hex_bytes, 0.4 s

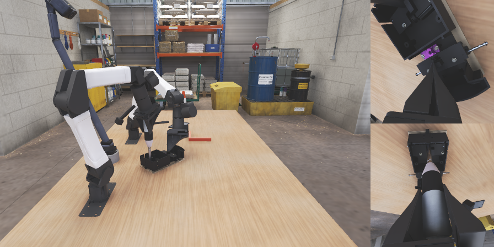R -166 315 918, 22 92 33, -83 0 55, 36. L -82 435 1007, -2 91 -42, 4 42 90, 0. Camera 498, 0 30 96, 100 1 0

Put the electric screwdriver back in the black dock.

7DF80179F7FF829801A74800800800800800800FFF
